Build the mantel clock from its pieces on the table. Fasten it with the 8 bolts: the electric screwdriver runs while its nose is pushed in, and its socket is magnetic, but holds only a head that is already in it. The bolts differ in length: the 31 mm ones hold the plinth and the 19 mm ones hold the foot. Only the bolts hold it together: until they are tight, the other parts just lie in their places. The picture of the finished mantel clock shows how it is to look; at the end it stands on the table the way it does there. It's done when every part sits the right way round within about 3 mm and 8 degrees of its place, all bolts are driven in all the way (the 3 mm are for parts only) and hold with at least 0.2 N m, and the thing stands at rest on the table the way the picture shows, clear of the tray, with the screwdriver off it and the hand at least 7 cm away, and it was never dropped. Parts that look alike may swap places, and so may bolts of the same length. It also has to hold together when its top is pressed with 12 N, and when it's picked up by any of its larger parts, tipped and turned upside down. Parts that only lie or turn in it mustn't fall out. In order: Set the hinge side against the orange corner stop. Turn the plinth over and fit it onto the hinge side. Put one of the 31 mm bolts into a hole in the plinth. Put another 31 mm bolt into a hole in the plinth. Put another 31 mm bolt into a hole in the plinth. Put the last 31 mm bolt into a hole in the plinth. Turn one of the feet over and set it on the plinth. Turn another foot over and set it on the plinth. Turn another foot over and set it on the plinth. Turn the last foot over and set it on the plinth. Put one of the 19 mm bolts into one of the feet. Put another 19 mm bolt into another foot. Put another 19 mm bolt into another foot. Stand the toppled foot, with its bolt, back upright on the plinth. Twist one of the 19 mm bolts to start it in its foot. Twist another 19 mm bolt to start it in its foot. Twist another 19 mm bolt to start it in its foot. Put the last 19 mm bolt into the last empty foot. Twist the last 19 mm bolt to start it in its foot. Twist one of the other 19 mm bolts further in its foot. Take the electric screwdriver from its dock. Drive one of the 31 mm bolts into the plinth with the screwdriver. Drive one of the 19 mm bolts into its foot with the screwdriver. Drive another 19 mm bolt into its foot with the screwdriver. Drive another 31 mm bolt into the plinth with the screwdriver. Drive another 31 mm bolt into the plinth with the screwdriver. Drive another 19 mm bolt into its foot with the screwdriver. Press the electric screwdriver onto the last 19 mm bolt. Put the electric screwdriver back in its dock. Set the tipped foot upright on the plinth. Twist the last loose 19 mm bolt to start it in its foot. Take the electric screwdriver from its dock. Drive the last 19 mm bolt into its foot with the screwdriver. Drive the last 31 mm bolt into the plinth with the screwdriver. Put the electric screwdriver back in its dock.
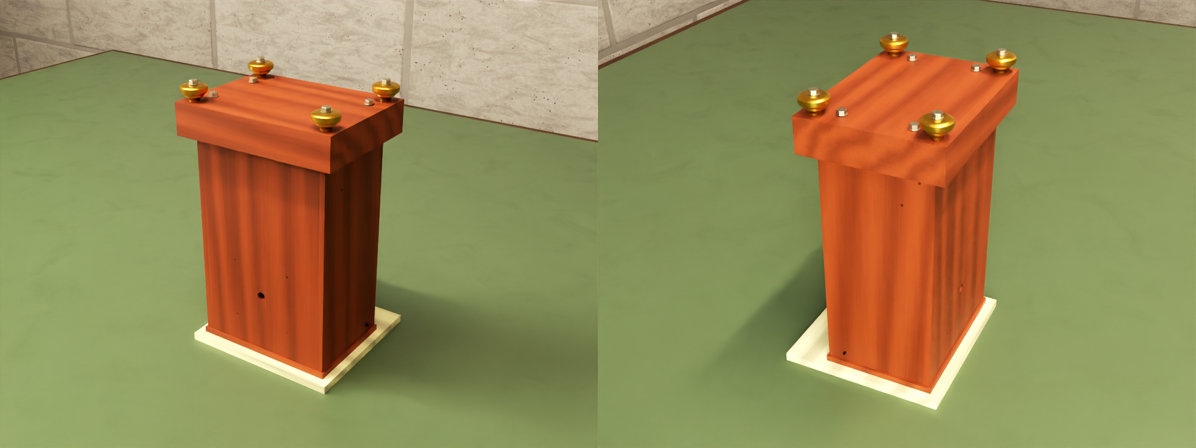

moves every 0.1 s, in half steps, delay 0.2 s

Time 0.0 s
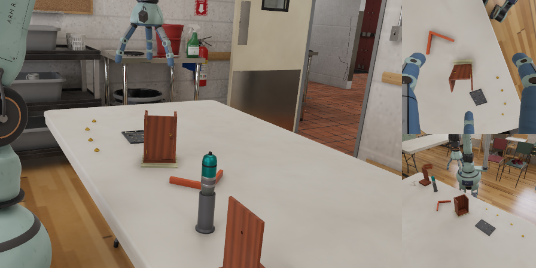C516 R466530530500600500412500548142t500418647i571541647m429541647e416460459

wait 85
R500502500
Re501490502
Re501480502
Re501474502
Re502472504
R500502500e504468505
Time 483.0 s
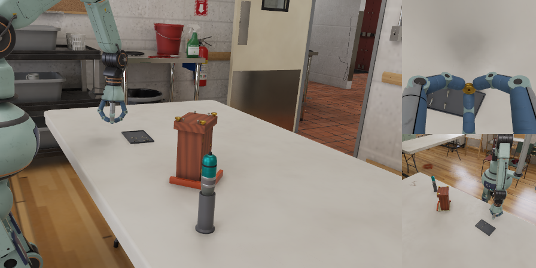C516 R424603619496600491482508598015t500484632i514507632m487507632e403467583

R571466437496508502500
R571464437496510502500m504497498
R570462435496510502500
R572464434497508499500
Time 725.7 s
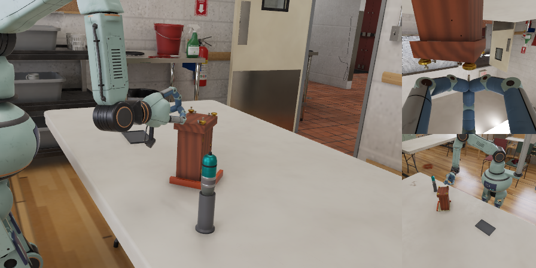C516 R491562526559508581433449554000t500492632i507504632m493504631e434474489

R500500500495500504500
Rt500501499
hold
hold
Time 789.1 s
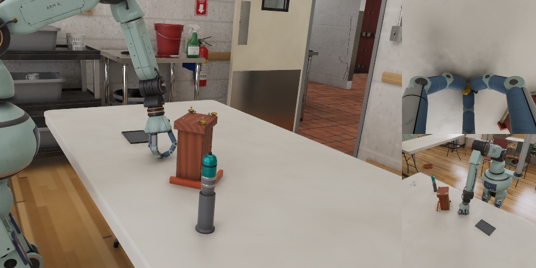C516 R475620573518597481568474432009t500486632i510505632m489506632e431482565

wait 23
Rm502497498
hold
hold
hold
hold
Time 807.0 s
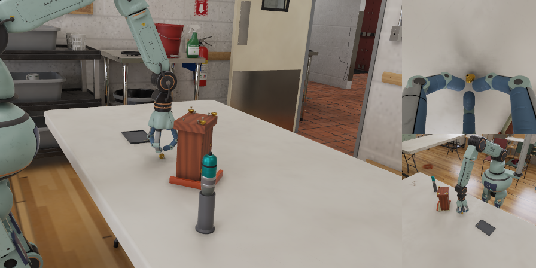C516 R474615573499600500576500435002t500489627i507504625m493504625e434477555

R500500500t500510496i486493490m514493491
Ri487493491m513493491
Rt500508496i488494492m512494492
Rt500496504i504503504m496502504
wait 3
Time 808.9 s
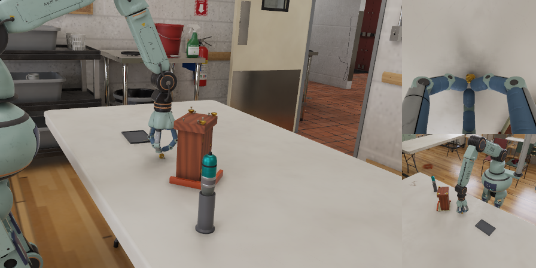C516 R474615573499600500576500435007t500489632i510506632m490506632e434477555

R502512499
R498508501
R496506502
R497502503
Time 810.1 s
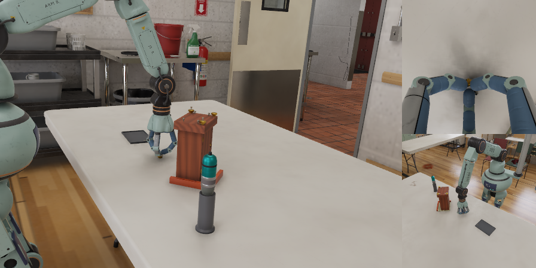C516 R473618575500600500577501436007t500488633i510505632m490506632e435479557

R496500502
R496500502
R497502503
R497502503i501500501
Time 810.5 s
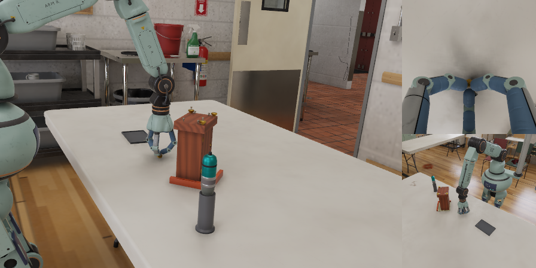C516 R472618575500600500577501436007t500488633i509506633m490506632e434479557

R494500502
R494500502
R497500503
hold
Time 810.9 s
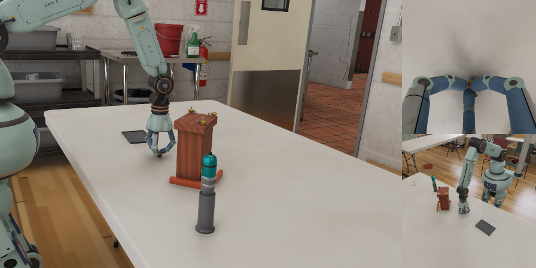C516 R471618576500600500577501436007t500488633i509506633m490506632e434479558

Rt500498500i503501500m498501500
Rt500496500i504502499m496502500
Rt500498500i502501499m498501500
R502498499t500494500i505503499m495503500
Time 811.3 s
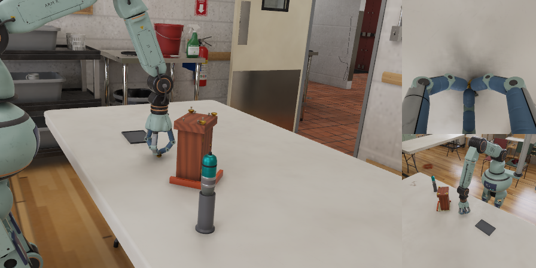C516 R471618576500600500577501436009t500488633i511506633m489506632e434479558

Rt500498500i502501500m498501500
R503496497t500494500i505503500m495503500
R503494497
R503492497
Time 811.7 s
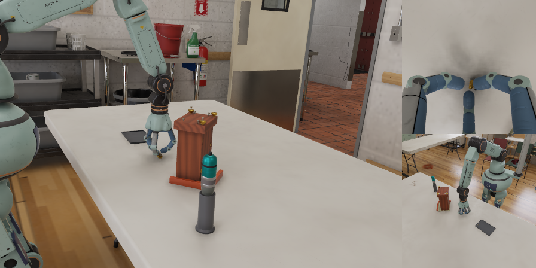C516 R471617576500600500577501436018t500483633i515508632m485508632e434478557

R503488497
R504486498
R504486498
hold
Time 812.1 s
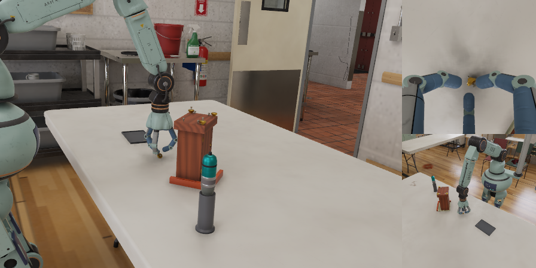C516 R472615575500600501577501436025t500479633i518510632m482510632e433477557

R499498498
hold
hold
hold
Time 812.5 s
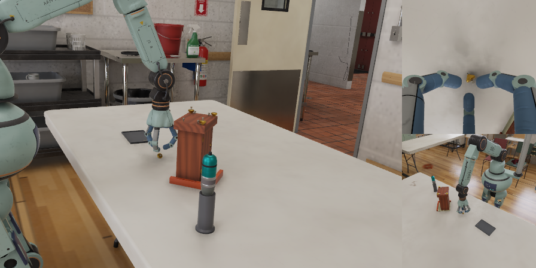C516 R472614575500600500577501436025t500479633i518510632m482510632e433476556

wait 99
R500500500499504498500t500501500i499500500m501500500
R500502500499516498500t500504498i495497497m505497497
R500504500500526500500t500508496i490494494m510494494
R502504499498530501500t500513493i484491489m516491489
R502504499498530501500t500512493i486492490m514492490
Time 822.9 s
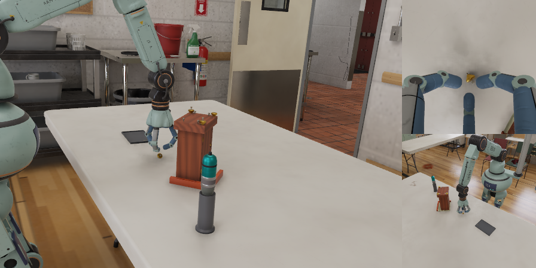C516 R472614575500600500571500430021t500481632i516509631m485509631e433476556

R501506502500532500500t500512493i486492490m514492490
R500504500500528500500t500510496i487493492m513493492
R500502500500514500500
Rt500509496m513493491
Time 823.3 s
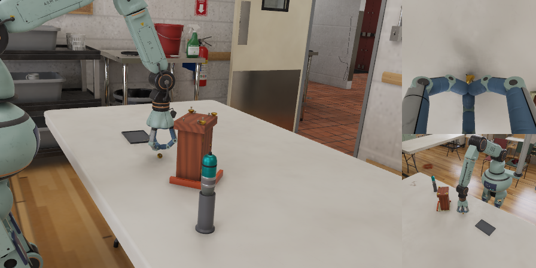C516 R472615575500600499553500415000t500491627i506503626m493503626e433477557

Rt500496505i504503505m496503505
Rt500496504
hold
hold
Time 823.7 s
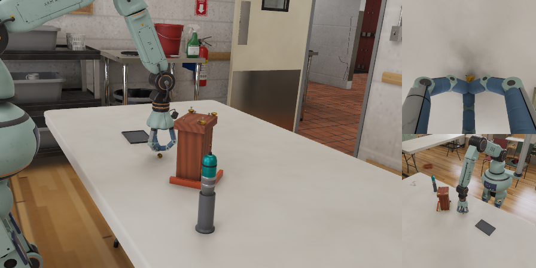C516 R472615575500600499550500413003t500490632i508504631m492504631e433477557

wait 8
R502502499
R503506497
R503510497
R501510497
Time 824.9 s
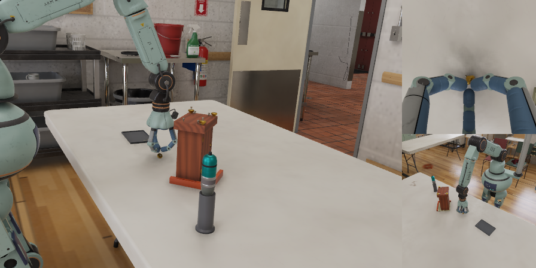C516 R473615575500600499550500413007t500488632i510506633m490506632e434478557

R500508500
R497506503
R497504503
R497504503
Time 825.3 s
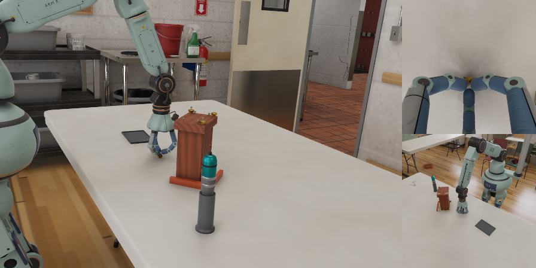C516 R473617575500600499550500413007t500488632i510506633m490506632e434479557

R497504503
R497502503
R498502505
R498502505
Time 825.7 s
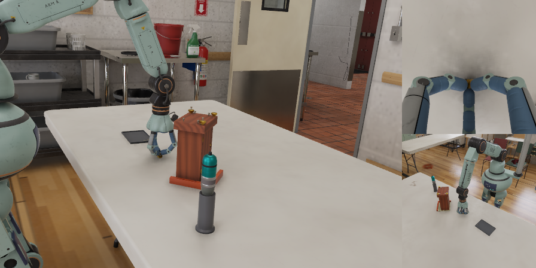C516 R472618575500600499550500413007t500488632i510506633m490506632e434479558

R497502503
R497504503
R498504505
hold
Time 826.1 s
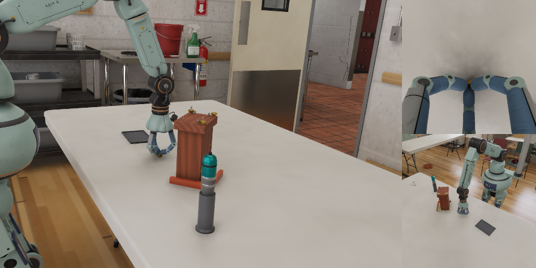C516 R472618576500600499550500413007t500488632i510506633m490506632e434480558

R497502503
R497500503
R498500505
Rm501500501
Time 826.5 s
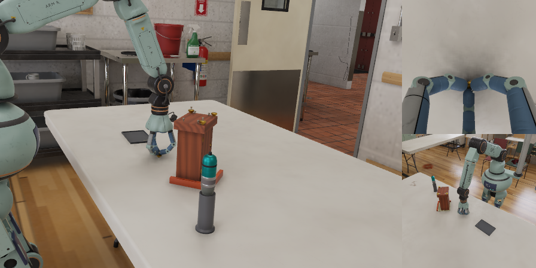C516 R471618577500600499550500413007t500488632i510506632m490506632e434480559

R499502503
R497500503
R498500505
Ri499500500
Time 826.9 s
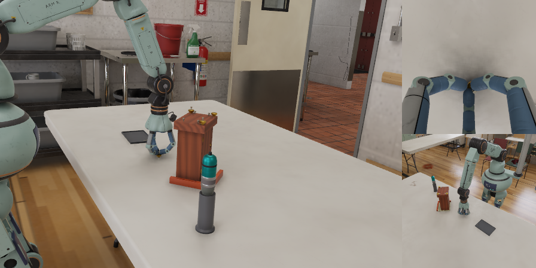C516 R471619578500600499550500413007t500488632i510506633m490506633e433480559

hold
hold
Rt500496500i504502499m496503499
Rm495503499
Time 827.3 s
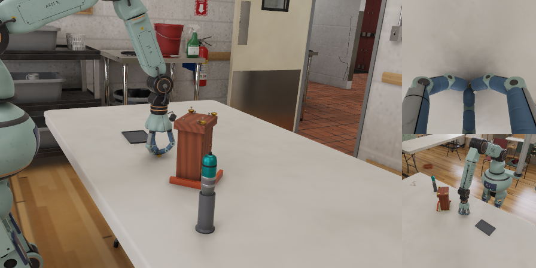C516 R471618578500600499550500413007t500488632i510506633m490506633e433480560

R501498497t500493500i507504499m492505499
Ri505503500m495503500
R501496497t500495500i505503500m496502500
R503496497i503502501
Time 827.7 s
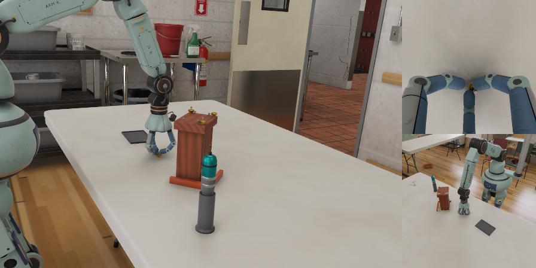C516 R471618578500600499550500413019t500483633i515508632m485509632e433479559

R502494495
R502490495
R504486494
R504484494
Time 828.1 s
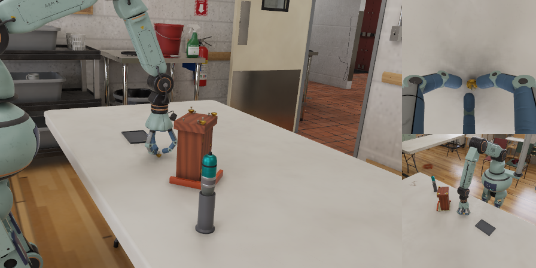C516 R471617577500600499550500413026t500479632i518511633m482510632e433478558

R503486497
hold
hold
hold
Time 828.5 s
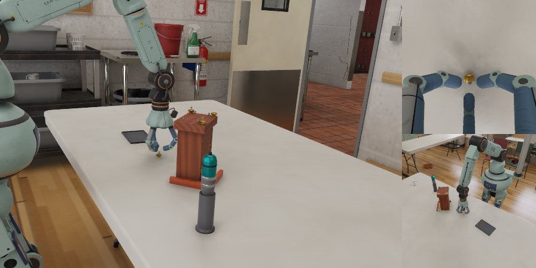C516 R472614576500600499550500413026t500479632i518511633m482510632e433476557

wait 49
R499502498
R499514498
R499524498
R502526499
R502524499
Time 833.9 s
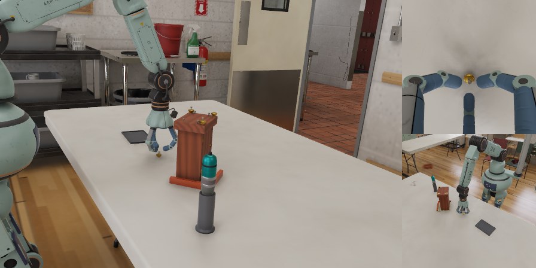C516 R472616576500600499550500413026t500479632i518511633m482510632e434478558

R499520498
R500512500
R500506500
hold
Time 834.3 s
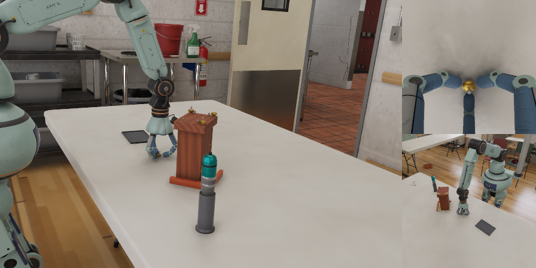C516 R472621576500600499550500413026t500479632i518511633m482510632e435482558

R500502500
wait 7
R498498501i500499500
Rt500505500i496497500m504498500
R500500500
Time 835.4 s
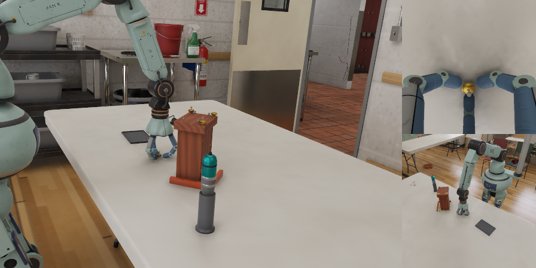C516 R472621576500600499550500413026t500479632i518511633m482510632e435482558

Rt500505500i496498500m504498500
Rt500504500i496498500m504497500
Rt500499500i499500500m504497500
Rt500500499i498499499m501499499
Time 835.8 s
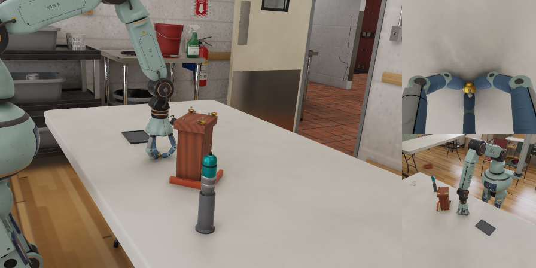C516 R472621576500600499550500413017t500484633i515508633m486508633e435482558

R500502500t500502498i496498497m503498497
Rt500504497i494497496m504498496
hold
Rt500504498i495497497
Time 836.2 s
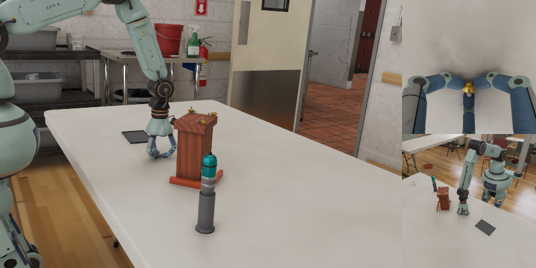C516 R472621576500600499550500413015t500484632i514508632m487507632e435482558

Rm504498498
Rt500503499
hold
hold
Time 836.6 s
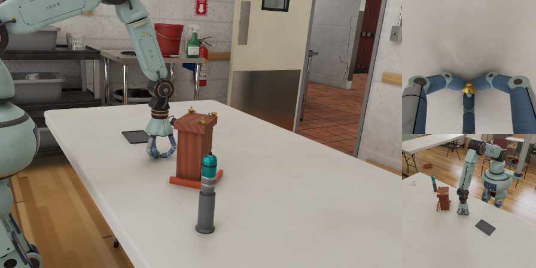C516 R472621576500600499550500413015t500485632i514508632m487507632e435482558

hold
R500502500
hold
Ri495496497
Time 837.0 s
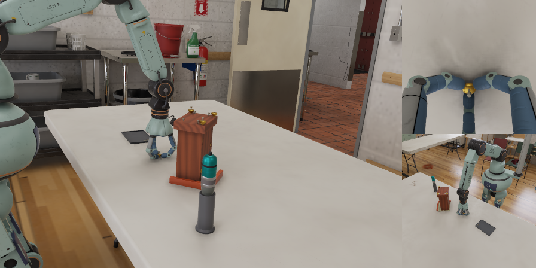C516 R472622576500600499550500413015t500484632i514508632m487507632e435482558

Rm505498497
hold
hold
hold
R500500500
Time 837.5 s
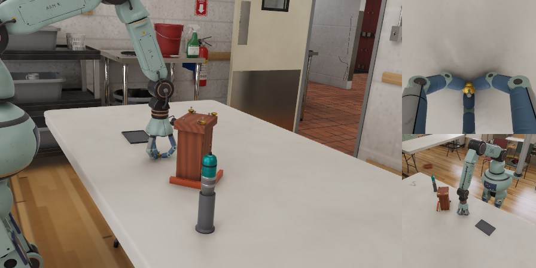C516 R472622576500600499550500413015t500484632i514507632m487507632e435482558

hold
hold
Rm504498498
hold
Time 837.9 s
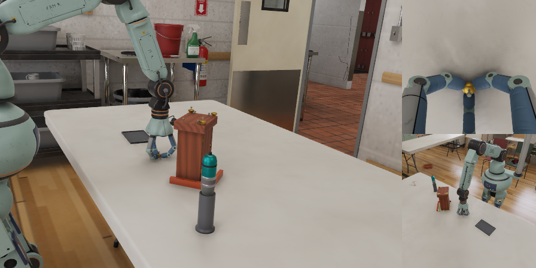C516 R472622576500600499550500413015t500484632i514507632m487507632e435482558

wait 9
Ri496497497
hold
hold
hold
hold
hold
Rm504497497
hold
hold
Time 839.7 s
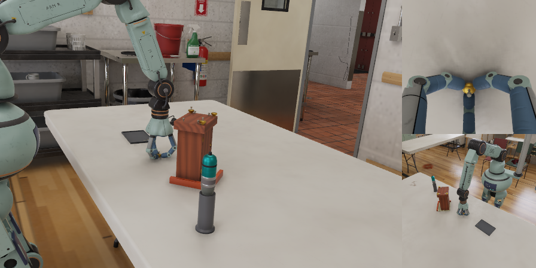C516 R472622576500600499550500413015t500484632i514507632m487507632e435482558

Rm504498498
hold
hold
hold
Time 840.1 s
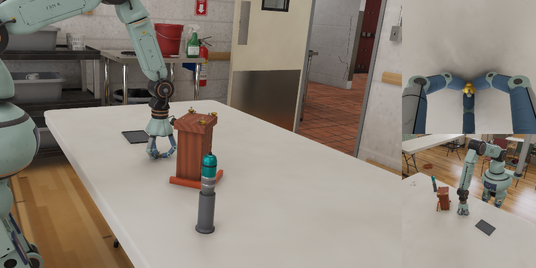C516 R472622576500600499550500413015t500484632i514507632m487507631e435482558

hold
R500498500
R499482498500502500500
R498464494501504502500
R495448478501512502500
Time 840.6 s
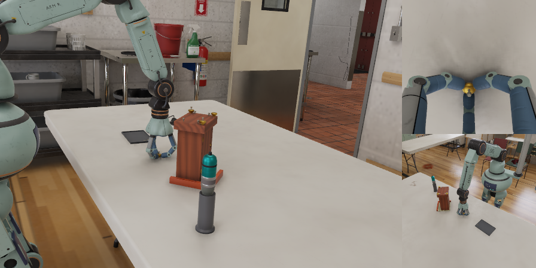C516 R472620576500600499549500413015t500484632i514507632m487507632e435481558

R492438462499522503500
R489430450498528505500
R489424444499532507500i496497498
R488424442498534505500t500503499i496499499m504498499
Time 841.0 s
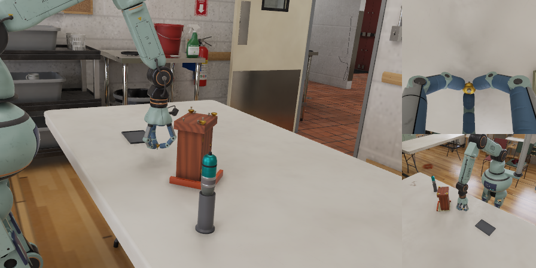C516 R470607569498600500536500407011t500486631i512506631m489506631e431469552

R489428444500534504500i496499499
R491428443500534504500m504498498
R493430444499534503500
R500436445501534502500i496498498
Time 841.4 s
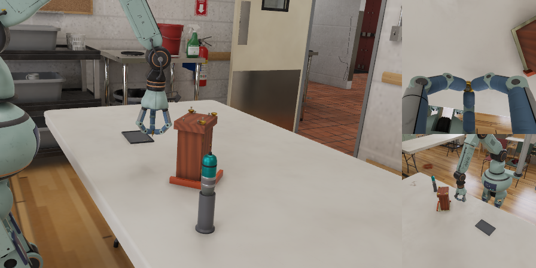C516 R467590556495600501511502401010t500487632i511506631m489506632e424456542

R510442448500534500500
R521446447502536499500
R531454450501534497500
R541460449501532497500
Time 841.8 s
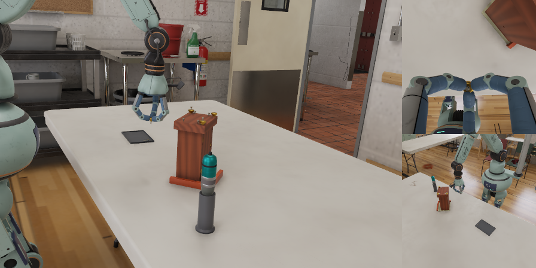C516 R469577544496600504484503401009t500487632i511506631m489506631e417447533

R550464448503532497500
R555468450502532495500
R557472456502530495500
R553476462502526495500
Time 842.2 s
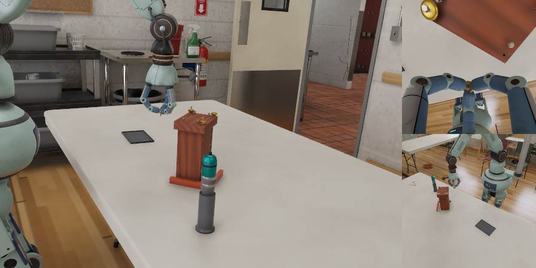C516 R480568533500600506460506409009t500487632i511506631m489506631e417446526

R545482468502522495500
R530498478502514495500
R517514488501506497500
R507514497
